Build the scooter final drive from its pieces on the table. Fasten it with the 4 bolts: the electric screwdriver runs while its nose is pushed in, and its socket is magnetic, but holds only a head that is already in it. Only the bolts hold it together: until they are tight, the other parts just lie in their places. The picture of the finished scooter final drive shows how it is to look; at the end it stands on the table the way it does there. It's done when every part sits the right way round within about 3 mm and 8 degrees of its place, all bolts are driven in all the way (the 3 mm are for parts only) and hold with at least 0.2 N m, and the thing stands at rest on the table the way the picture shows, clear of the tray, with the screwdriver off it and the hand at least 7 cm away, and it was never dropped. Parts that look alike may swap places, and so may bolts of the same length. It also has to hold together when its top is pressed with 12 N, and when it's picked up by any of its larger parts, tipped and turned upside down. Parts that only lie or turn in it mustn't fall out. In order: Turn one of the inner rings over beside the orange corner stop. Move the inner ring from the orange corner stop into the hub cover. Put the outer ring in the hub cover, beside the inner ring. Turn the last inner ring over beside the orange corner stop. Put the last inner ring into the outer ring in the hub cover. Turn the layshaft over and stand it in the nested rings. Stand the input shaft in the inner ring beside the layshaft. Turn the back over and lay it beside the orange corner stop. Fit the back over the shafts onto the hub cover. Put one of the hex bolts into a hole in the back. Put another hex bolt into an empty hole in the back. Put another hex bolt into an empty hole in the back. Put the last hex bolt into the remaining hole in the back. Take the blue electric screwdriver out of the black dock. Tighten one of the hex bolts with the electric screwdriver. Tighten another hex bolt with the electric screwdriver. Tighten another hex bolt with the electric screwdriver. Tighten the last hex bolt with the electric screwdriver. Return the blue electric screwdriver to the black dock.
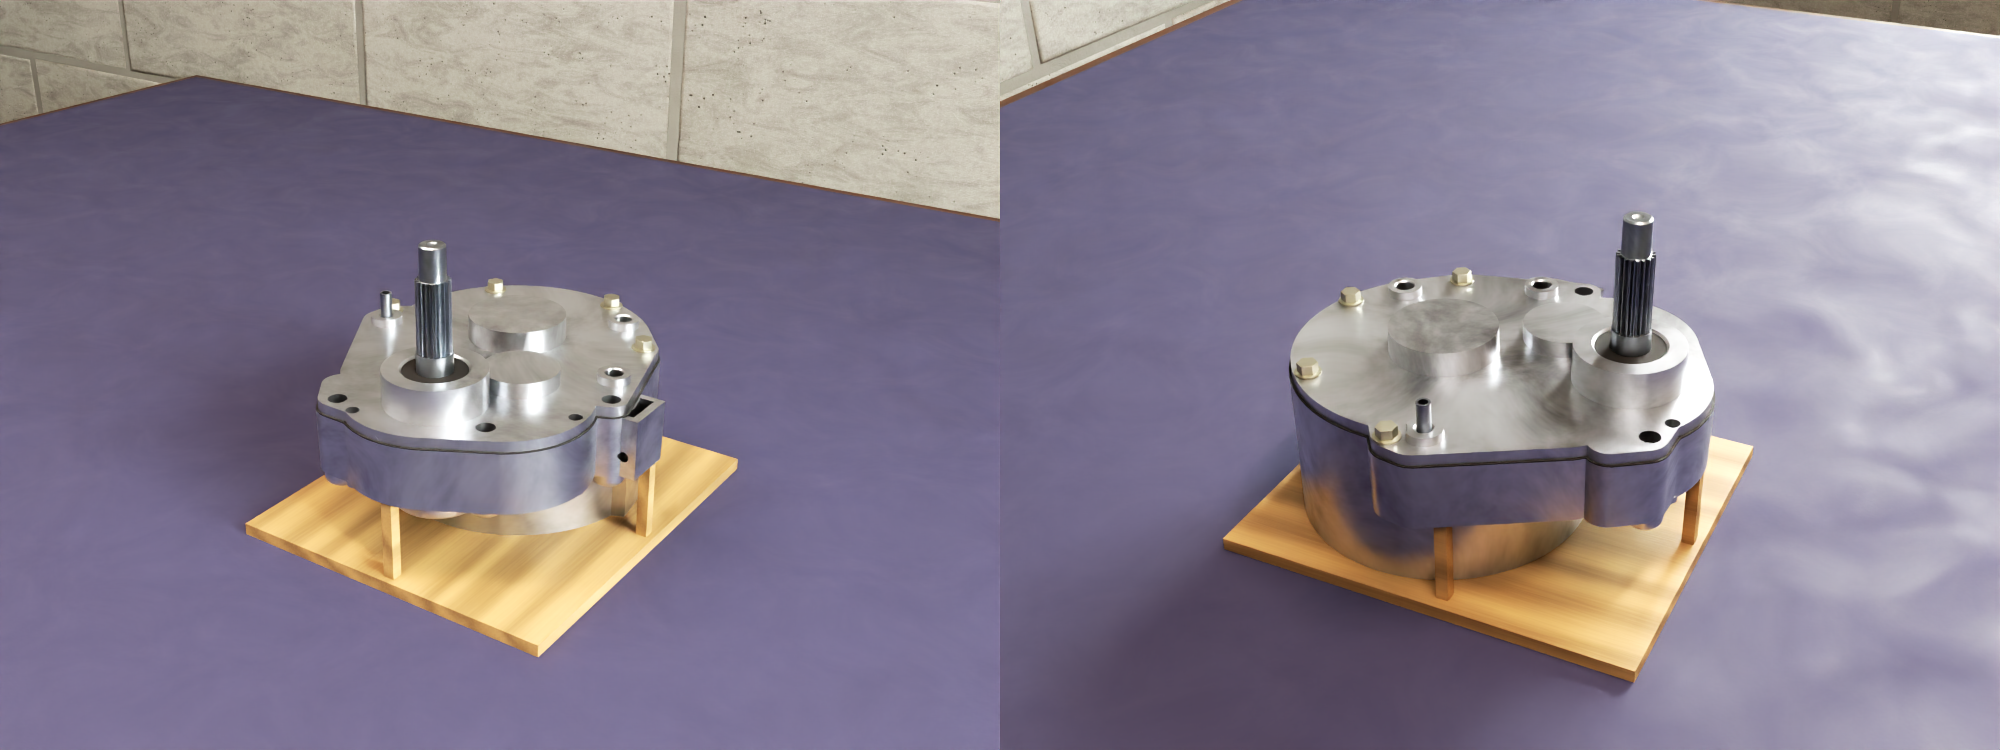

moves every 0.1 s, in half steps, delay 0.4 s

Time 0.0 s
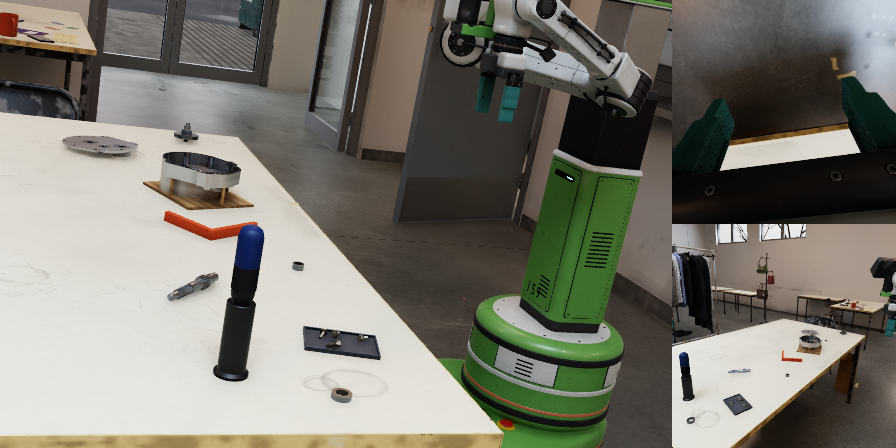C516 R592563728500600499529500404094e663540751

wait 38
R493504496500498500500e499492496
R482508488500494500500e495480491
R469516478500488500500e491462482
R455524467500484500500e484442473
R440534459500480500500e472432460
R430536451498476501500e457446446
R425544449498474501500
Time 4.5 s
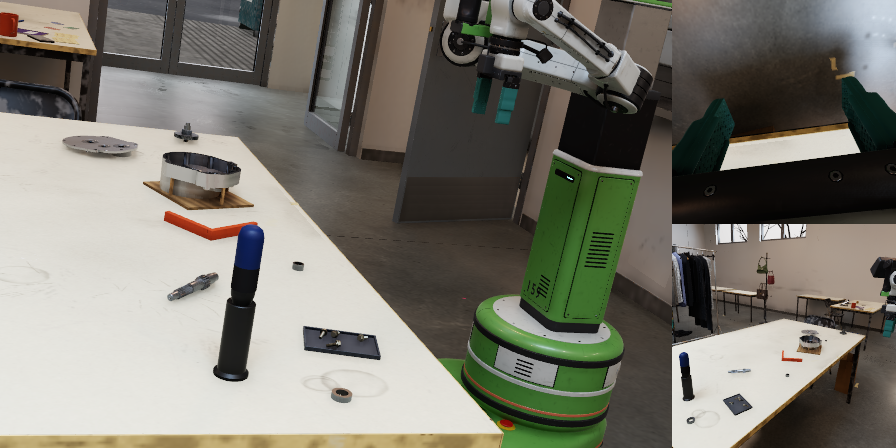C516 R590564727500600500532500405094e662539750

R424542445501474502500
R424544445501474502500
R422544445498474501500e430514437
R420542444498474501500
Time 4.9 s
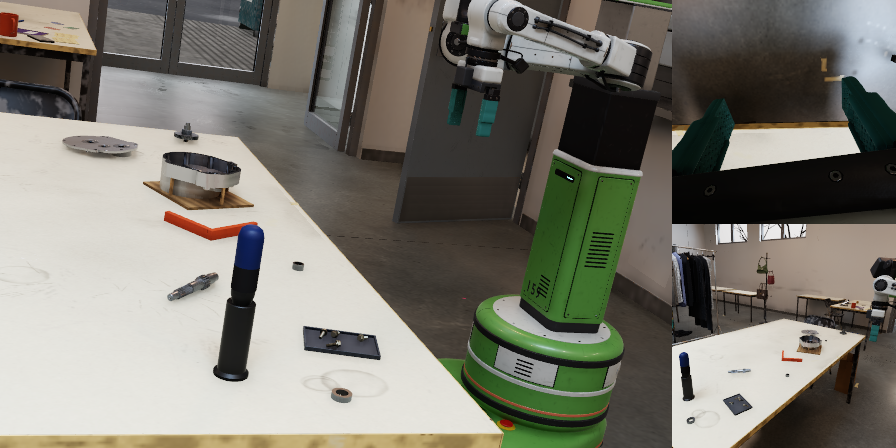C516 R575573716501600499548499412094e653527737

R421542441498472501500
R423544441498472501500
R425546440498474501500e423520457
R423544441501474502500
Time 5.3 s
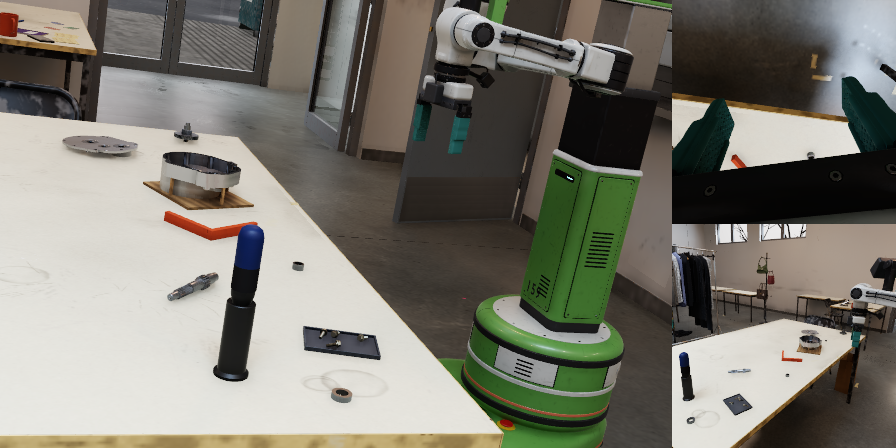C516 R561581706501600500562499421094e643529727

R421542443501474502500
R424546445498474501500
R425544442498474501500
R425544442498472501500
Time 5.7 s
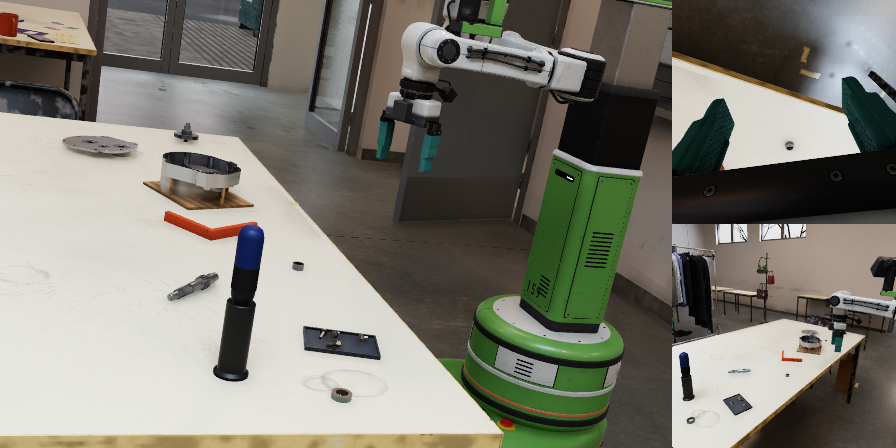C516 R543591692500600500577500437094e622534715

R423544443498472501500
R422544445498474501500
R423544447498474501500
R431538453498476501500
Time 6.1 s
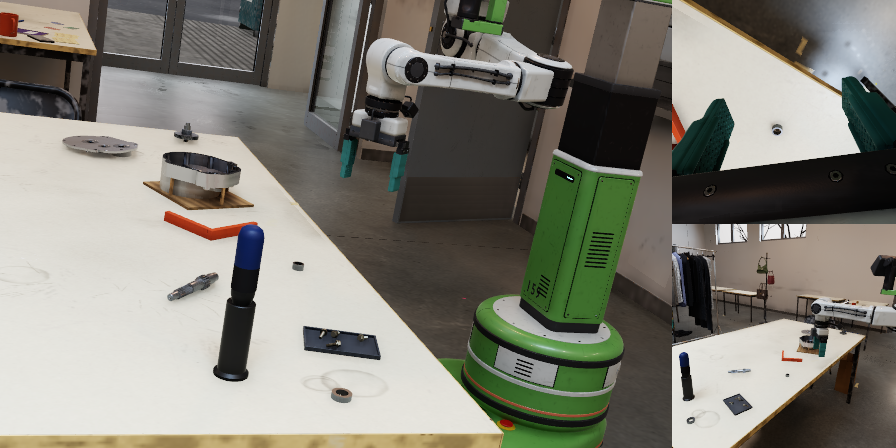C516 R530599682500600500587500450094e609539710

R442530458499480502500
R458520468499486502500
R472514481500492500500
R485508492500496500500
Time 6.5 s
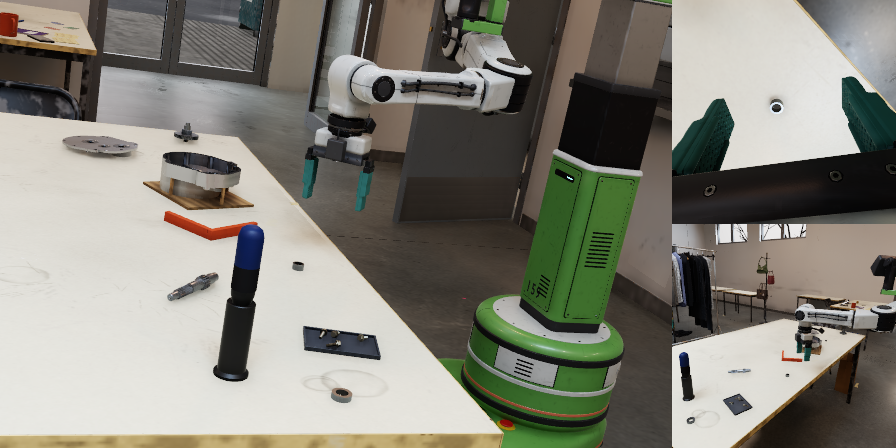C516 R514609671501600500595499468094e590544707

hold
hold
hold
hold
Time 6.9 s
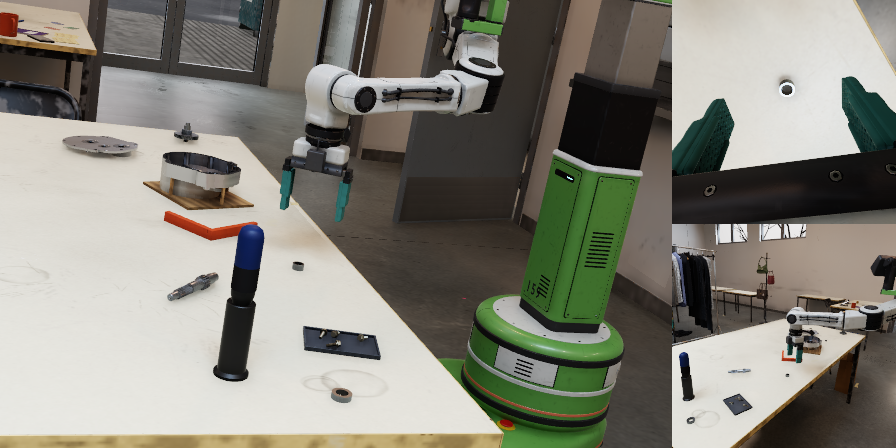C516 R506613665501600500597499477094e576547708

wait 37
R499504498500500500460
R498512494500500500460
R497524490500500500460
R496534487500500500462
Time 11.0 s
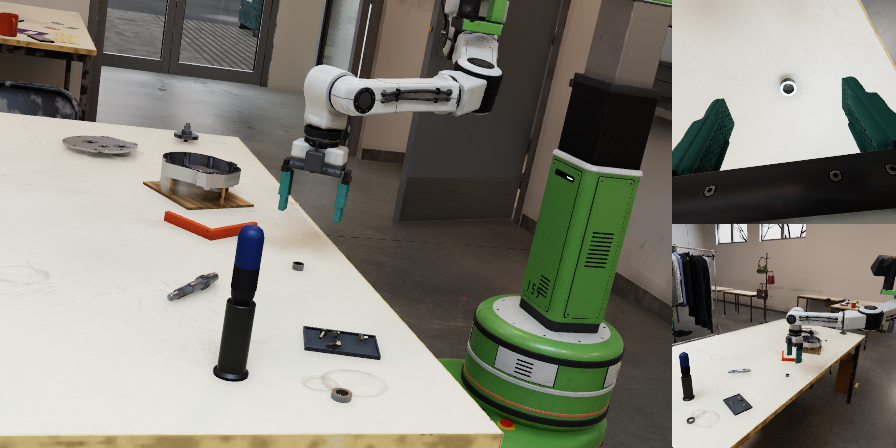C516 R506613665500600500597500477094e575547708

R495542483
R495544481
R498540484
R499528488498500501500
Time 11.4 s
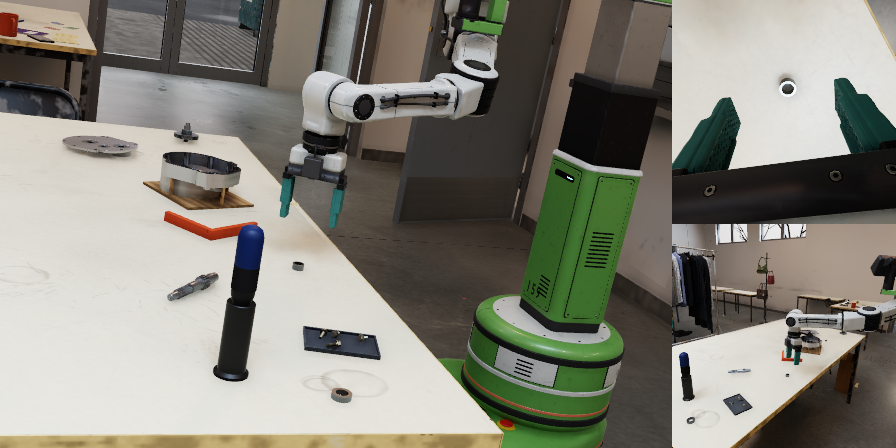C516 R505617664500600500597499477078e574548709

R500518492
hold
hold
hold
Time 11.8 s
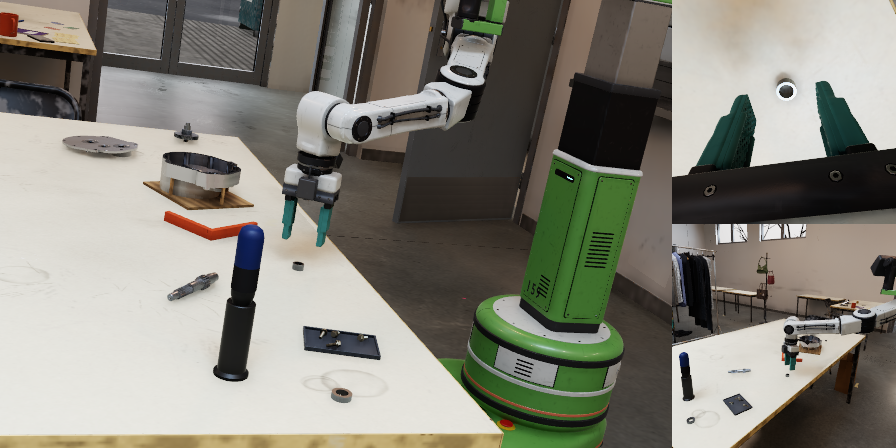C516 R504625660501600500597499477053e568552710

hold
hold
hold
hold
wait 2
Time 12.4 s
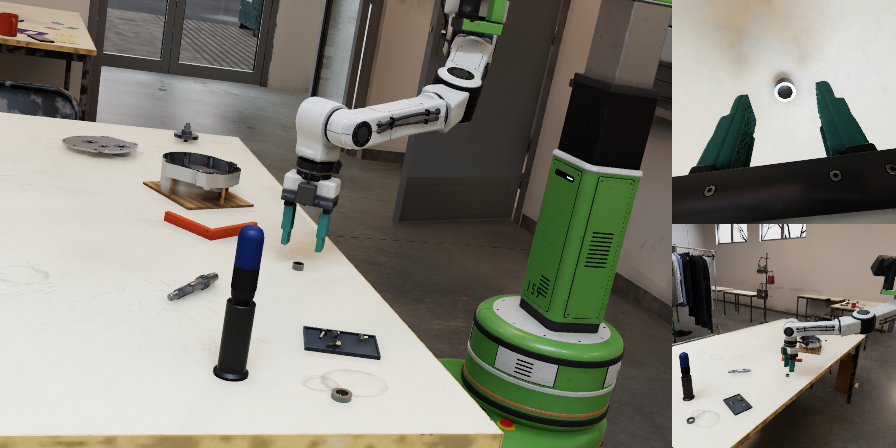C516 R504627659500600499597499477053e567553711

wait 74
R500500500498500501497
R500500500494500502500
R501500498488500503500
R499502496480500504500
R499504496474500505497
R499506496469500507500e548496495
R500506494465500508497
R499506496463500509500
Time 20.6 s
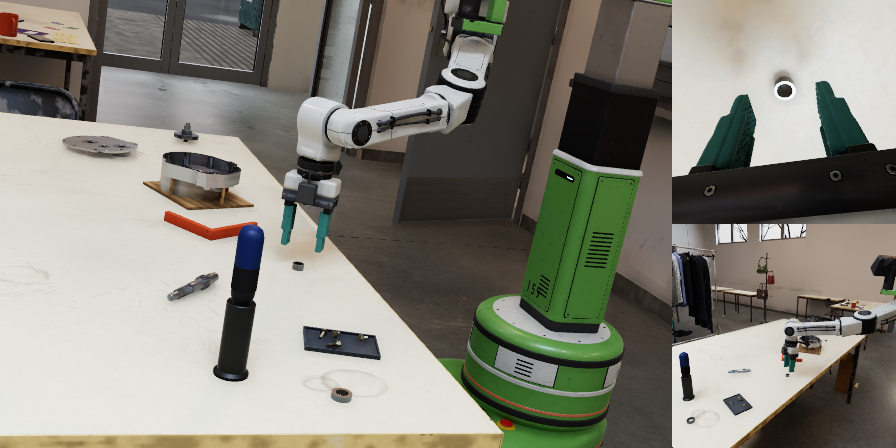C516 R504627659499600493597500477050e572554710

R498508499465500510497
R499506498465500510500
R499508496465500508497
R499508496465500508500
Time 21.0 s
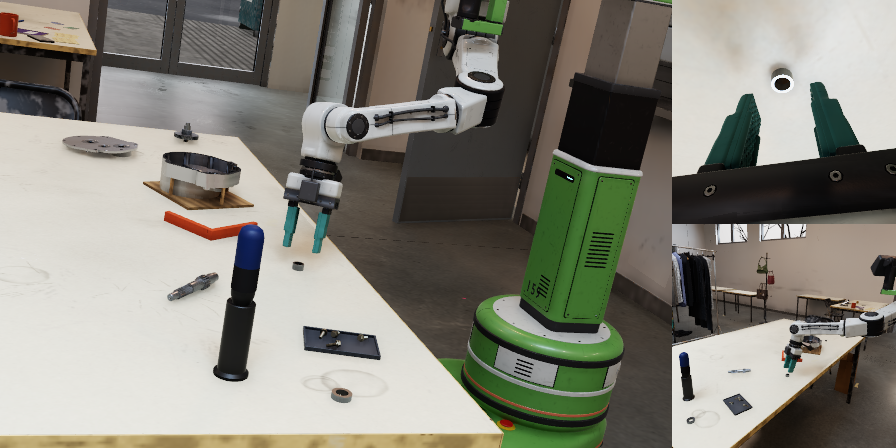C516 R504628658495596473597499477045e579553709

R499510498467500507497e511508503
R501512498471500506500
R498512499478500504497
R499514498487500504500
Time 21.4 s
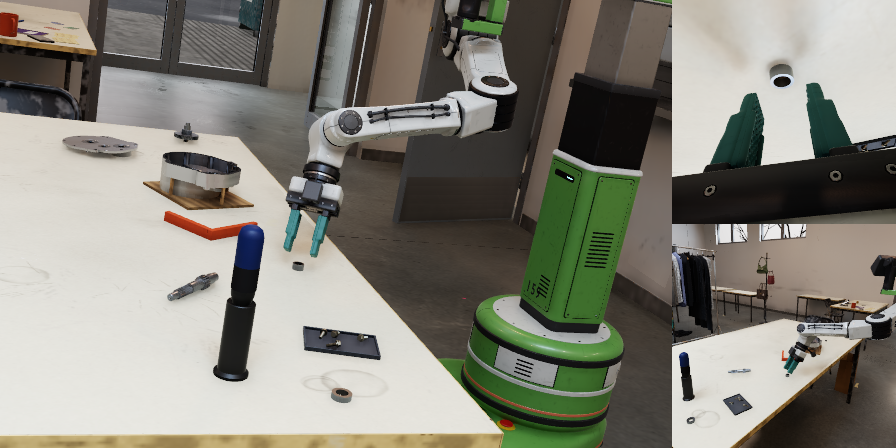C516 R504630657488586450597500477039e586554710

R500510500492500502500
R500508500496500501500
hold
hold
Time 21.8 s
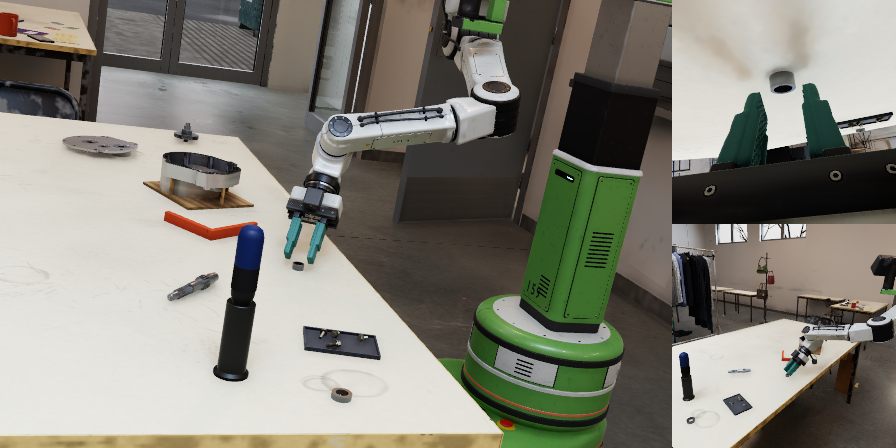C516 R503632657484572433597500477033e588558711

hold
R500500500500500500497
hold
hold
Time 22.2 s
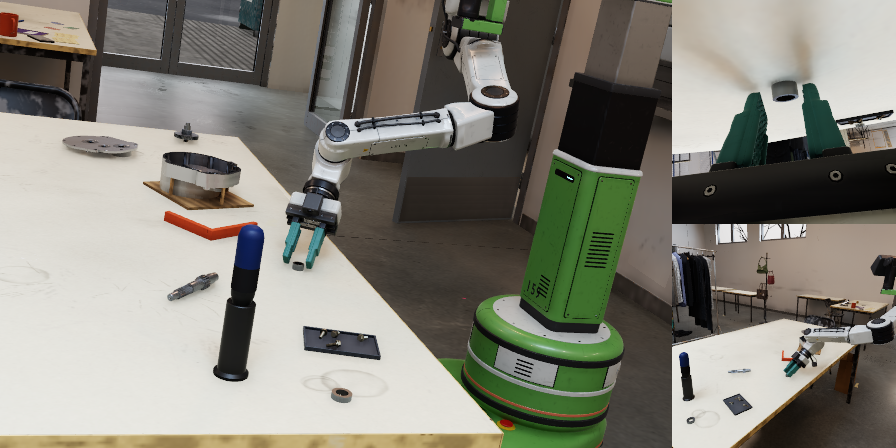C516 R503634657483571431597500477033e588559711

R500498500500500500497
hold
R502498499500500500497
hold
R500500500500500500497
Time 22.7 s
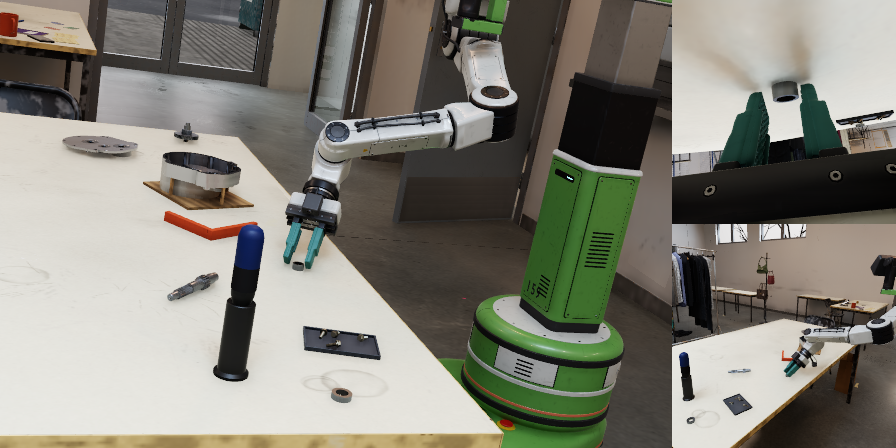C516 R503634657483571431597500477027e588559711

hold
R501500502500500500497
hold
R500500500
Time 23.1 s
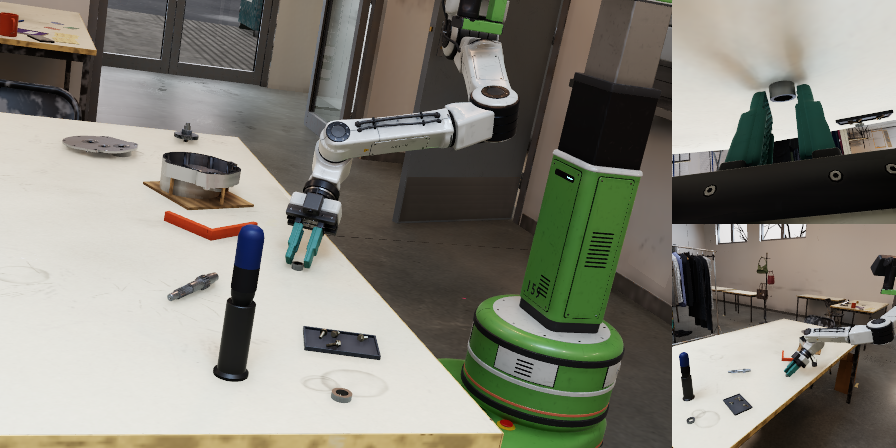C516 R503634657483571431597500477021e588559711

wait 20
R500496500
R499488502502498499500
R497474505506496498500
R493462510510492497500e489472491
R492458515516488498500
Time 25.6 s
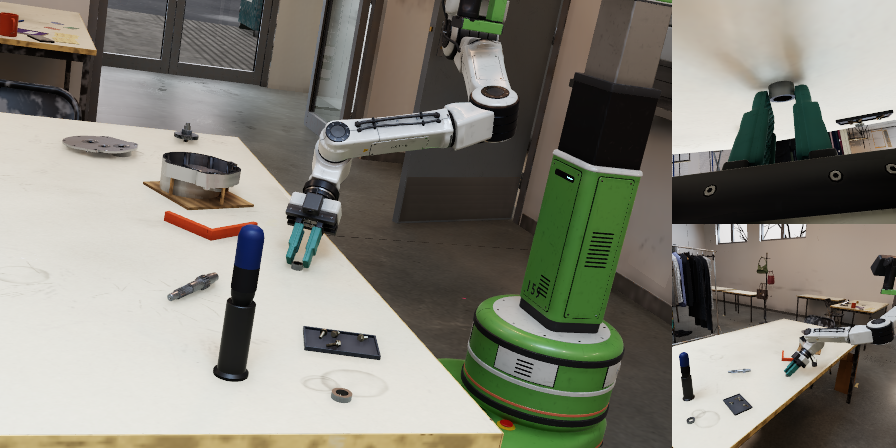C516 R503634657483571431597500477021e588559711

R489460520524482497500
R490468524528480496500
R487480529530478498500
R488490530532478497500
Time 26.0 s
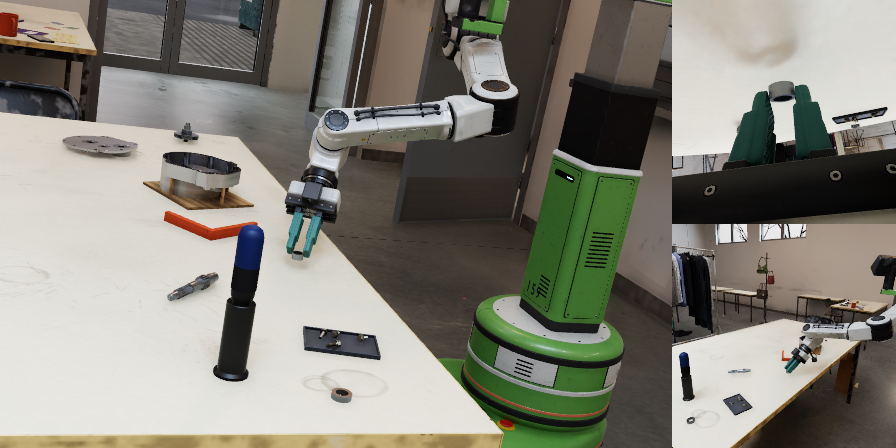C516 R502627659488575435598500482021e586555710

R486496531533478499500
R484498530532478501500
R484498530532478503500e466502504
R482498532532478503500
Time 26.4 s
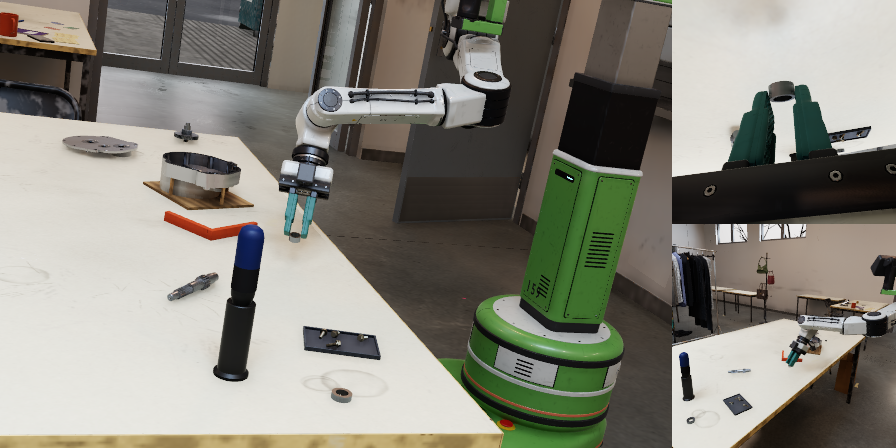C516 R500623663497586449600501496021e582553709

R484498530530478504500
R484498532531478506500
R482498530531478508500
R482500530529478508500
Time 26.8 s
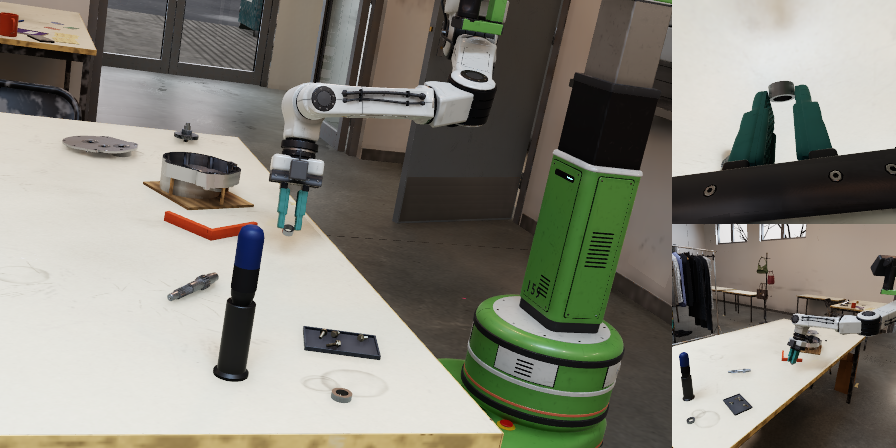C516 R497622670503596471599500512021e574553710

R480502531530478510500
R480500531530476510500
R482502530529476513500
R479500529527478513500
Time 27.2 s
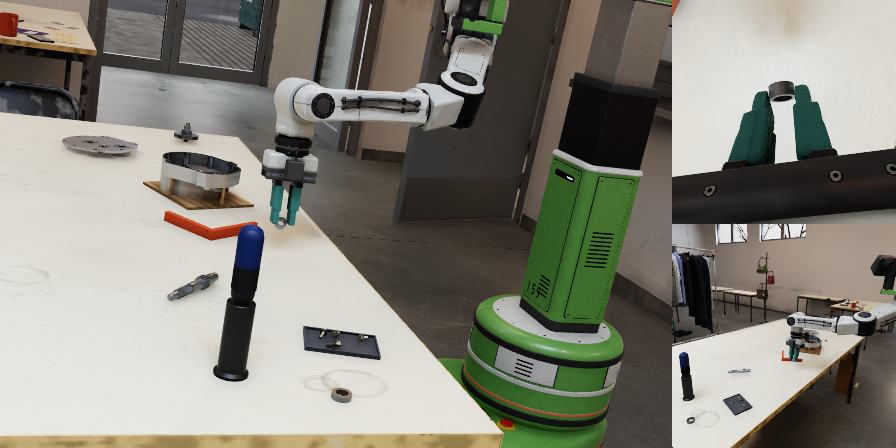C516 R493622676502600494596500528021e569555711

R481500528529478515500
R477498529528478517500
R477500529526478518500
R477500527526478518500e509526508
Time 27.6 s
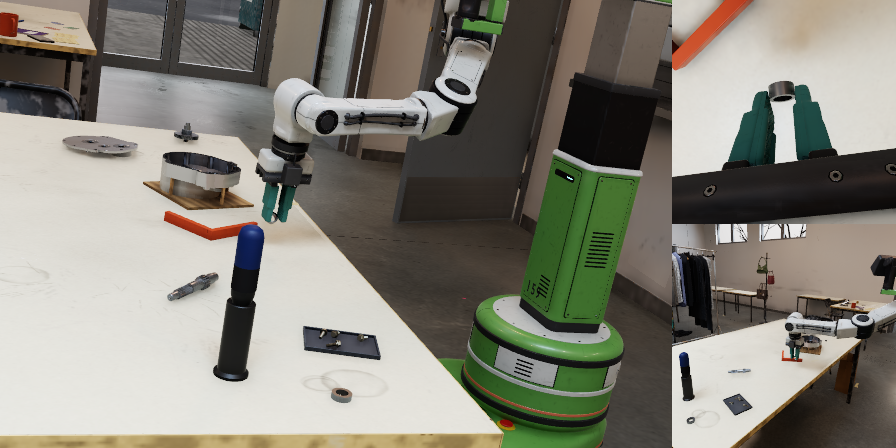C516 R489623682493599514590500544021e566559713

R476500526526478520500
R478502525524478520500
R476504526523478523500
R476504526523478521500
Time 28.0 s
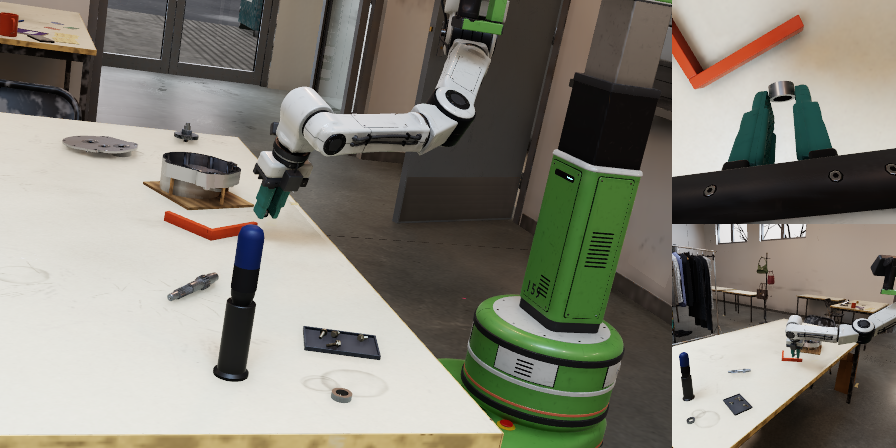C516 R484622689478593531582500557021e566565715

R479504523520480519500
R482504518515484516500
R489502512510488514500
R493500506507492509500
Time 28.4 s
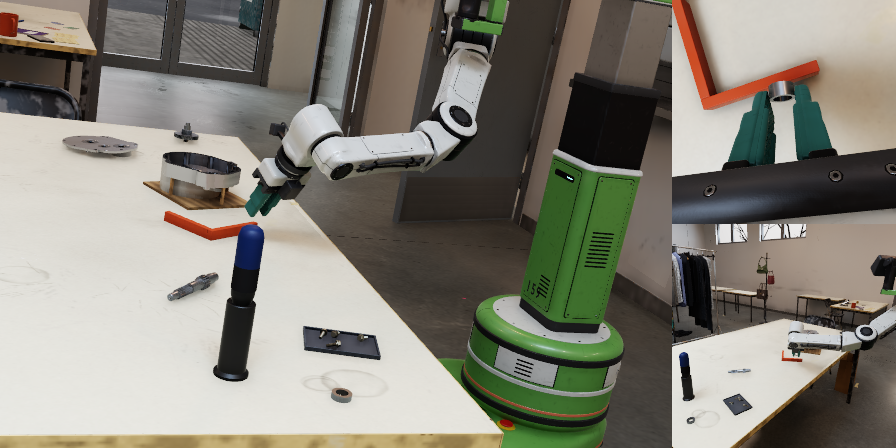C516 R479623694459581541572501570021e569573718

R497500503
hold
hold
hold
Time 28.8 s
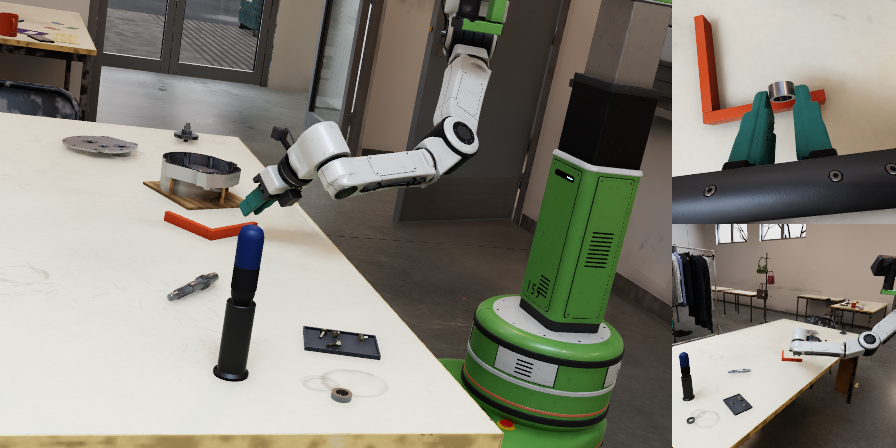C516 R476624697446572544564500577021e572580722

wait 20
R501500502
R501502502
R500506500
R502508499
R502508501501500502500
R502508501
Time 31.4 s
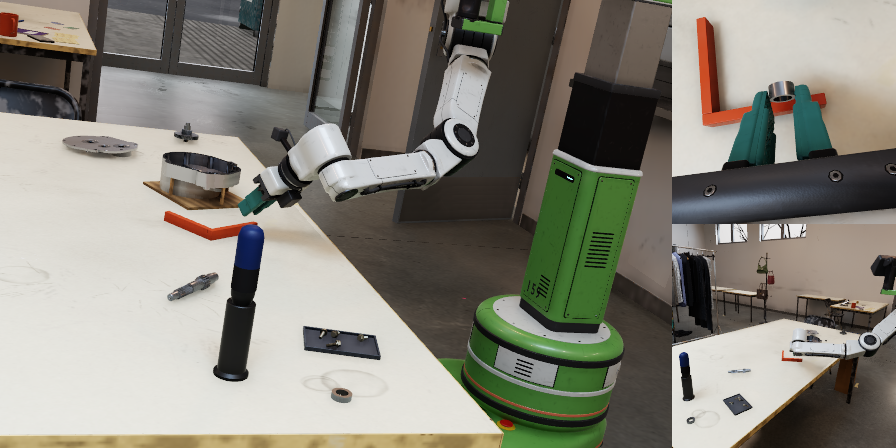C516 R476624698445571544563500578021e572581723

R502510499
R500510500
R500510500
R500510500
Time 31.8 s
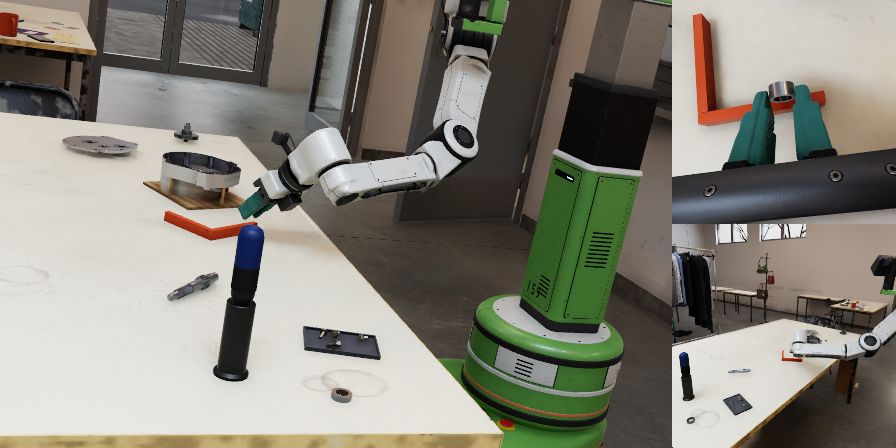C516 R476626698445571544563500578021e572582723

R500512500
R500510500
R500510500
R499508498
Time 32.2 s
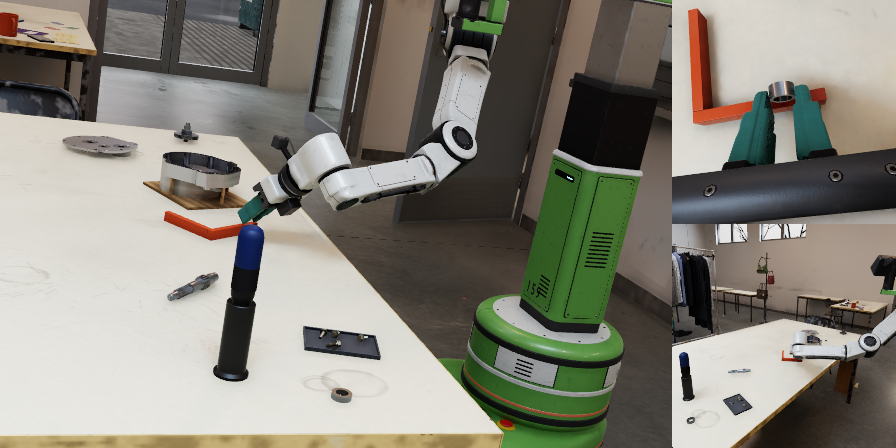C516 R476628697445571544563501578021e572583724

R500506500
R500502500
hold
R500502500
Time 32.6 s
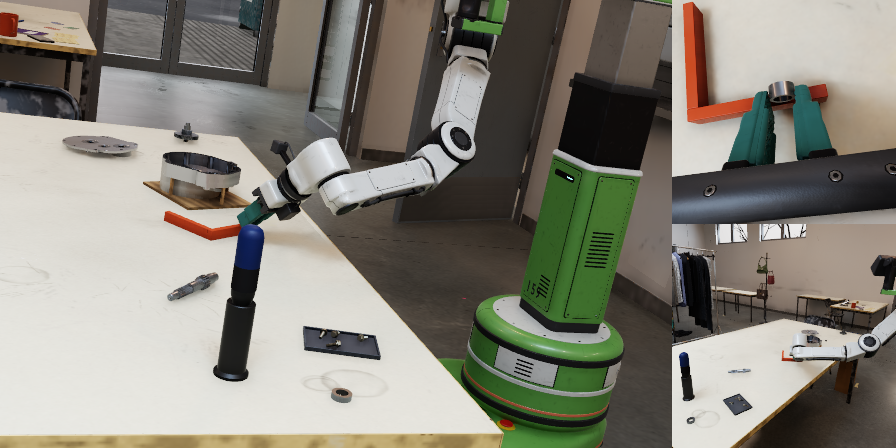C516 R476631697445571544563501578021e571583724

hold
R500500500
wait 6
R500500500500500500512
hold
hold
hold
hold
R501498502497500497500
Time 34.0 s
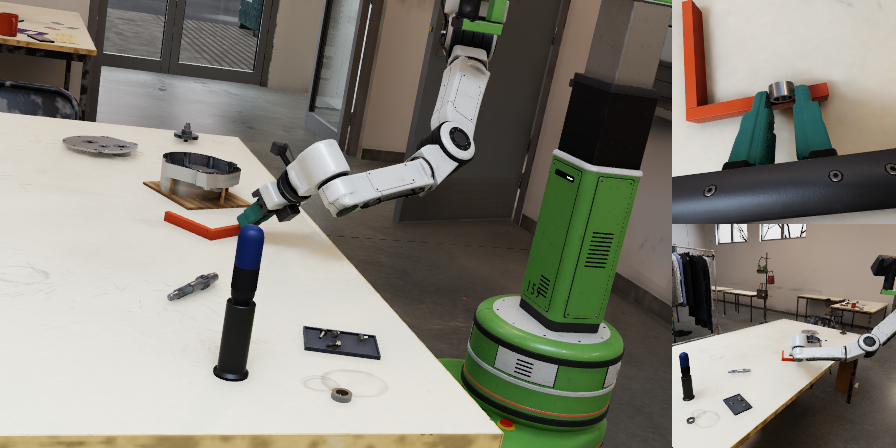C516 R476631697445571544563500578021e571583724

R501498502494500493500
R499498502490500488500
R497500503487500483500
R497500503481500476500
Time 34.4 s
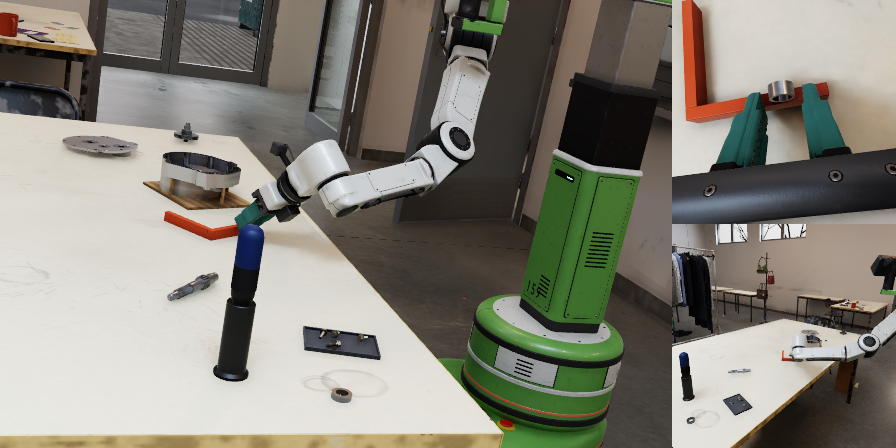C516 R476631697445571544563500578033e571583724

R496498501478500473500
R497498503477500471500
R497500503477500471500
R497500503477500471500
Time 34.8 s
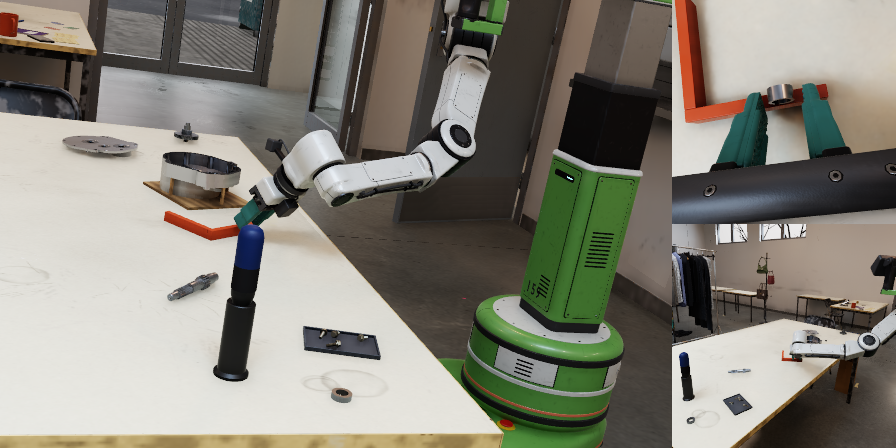C516 R476631698451578540563500578033e571582723

R497500505477500471500
R497498505477500471500
R499498502477500471500e460460491
R498498501477502471500
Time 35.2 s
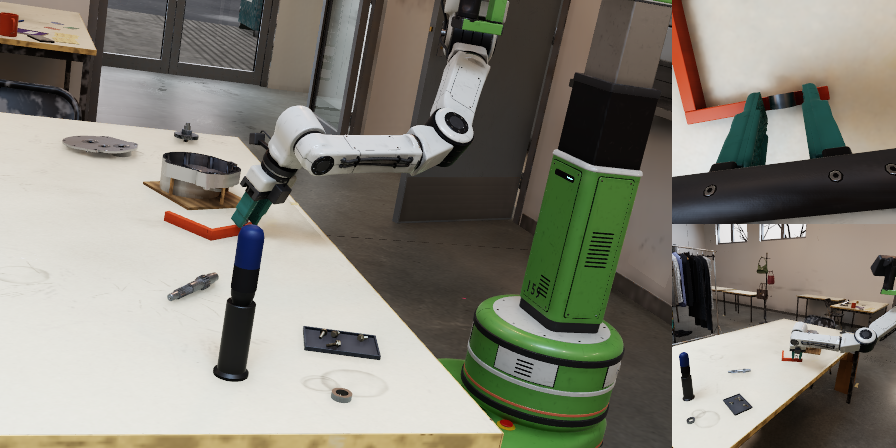C516 R475631698468591526563501578033e568575720

R499498502477502471500
R497498503475500472500
R499498502475500472500
R499498502477500471500
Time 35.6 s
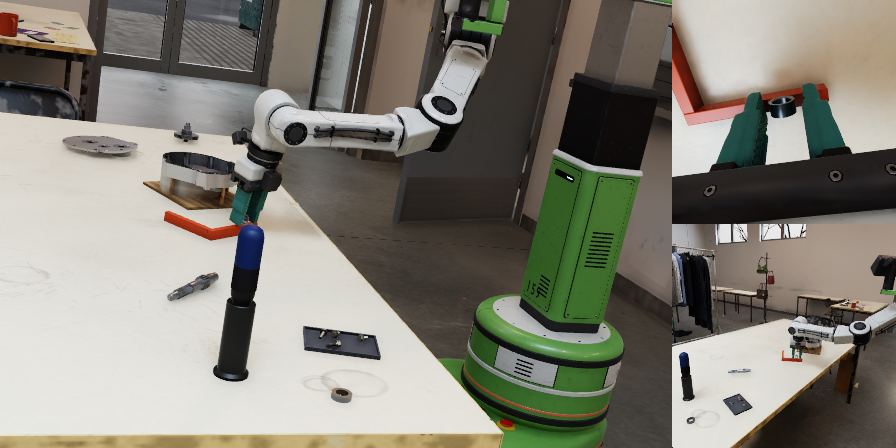C516 R474631699490599508563500578033e558566718

R499500502477500471500
R499500502477500471500
R499500502478500473500
R498498501479500477500
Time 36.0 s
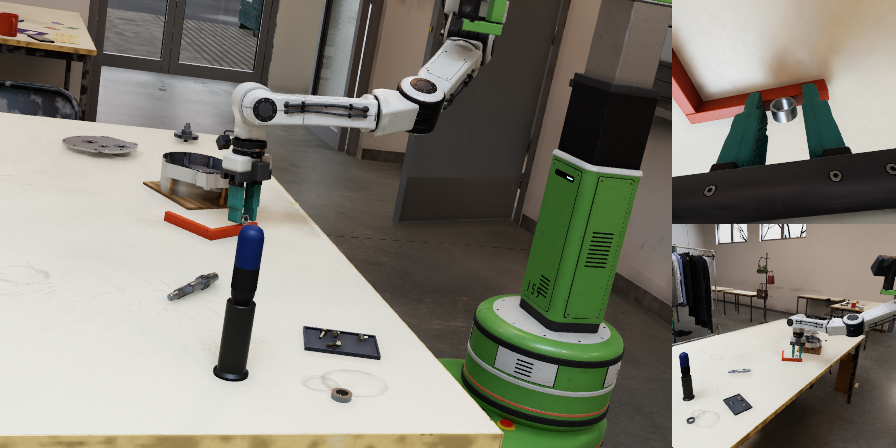C516 R474631699508599493564501577033e550562719

R498498501482500480500
R498498501487500485500
R498498501493500490500
R500498500496500495500
